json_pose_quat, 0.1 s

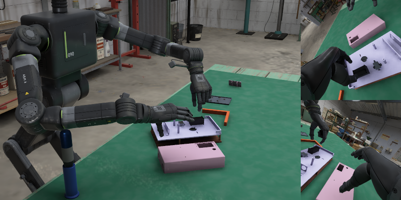R 579 -82 155, 19 54 -82, 63 57 53, 96, tips 15 -12 123, 21 105 125, 4 106 126, -12 107 122, -28 104 102. L 551 188 124, 0 0 -100, -70 71 0, 24, tips 15 -20 124, 16 -74 125, 7 -43 75, -10 -40 66, -22 -39 59. Base. Camera 1095 -1150 719, -46 81 -37, 87 50 -1
{"right": {"position": [0.579, -0.082, 0.155], "rotation": [0.009, -0.350, -0.887, -0.300], "gripper": 0.096, "thumb": [0.015, -0.012, 0.123], "index": [0.021, 0.105, 0.125], "middle": [0.004, 0.106, 0.126], "ring": [-0.012, 0.107, 0.122], "little": [-0.028, 0.104, 0.102]}, "left": {"position": [0.551, 0.188, 0.124], "rotation": [0.001, 0.381, -0.925, 0.000], "gripper": 0.024, "thumb": [0.015, -0.020, 0.124], "index": [0.016, -0.074, 0.125], "middle": [0.007, -0.043, 0.075], "ring": [-0.010, -0.040, 0.066], "little": [-0.022, -0.039, 0.059]}, "base": [0.000, 0.000, 0.000]}

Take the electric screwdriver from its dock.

{"right": {"position": [0.555, -0.110, 0.157], "rotation": [-0.052, -0.333, -0.929, -0.150], "index": [0.021, 0.106, 0.125]}, "left": {"position": [0.551, 0.188, 0.123], "rotation": [-0.001, 0.379, -0.925, -0.001], "middle": [0.007, -0.043, 0.074], "little": [-0.021, -0.039, 0.059]}}
